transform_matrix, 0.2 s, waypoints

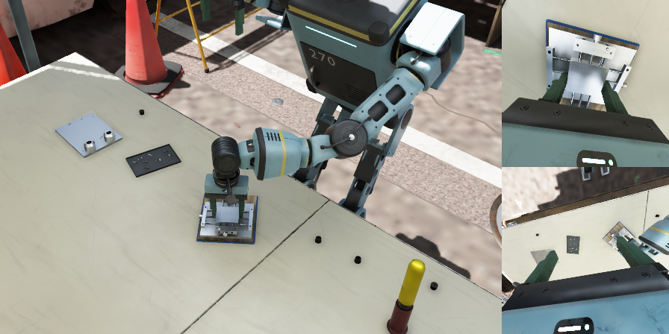R 385 -198 447, 0 0 -100, 0 100 0, 110. L 601 12 38, -1 -1 -100, 62 -79 0, 62. Base. Camera 1339 746 1136, -56 -49 -67, -66 75 0
right matrix: -1.000 -0.001 0.000 0.385 -0.001 1.000 0.001 -0.198 0.000 0.001 -1.000 0.447; gripper: 0.110
left matrix: 0.788 0.615 -0.010 0.601 0.615 -0.788 -0.009 0.012 -0.013 0.001 -1.000 0.038; gripper: 0.062
base: 0.000 0.000 0.000

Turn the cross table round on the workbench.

right matrix: -1.000 0.000 -0.002 0.384 0.000 1.000 -0.001 -0.198 0.002 -0.001 -1.000 0.448
left matrix: 0.853 0.522 -0.011 0.599 0.522 -0.853 -0.007 0.011 -0.013 0.000 -1.000 0.064; gripper: 0.052
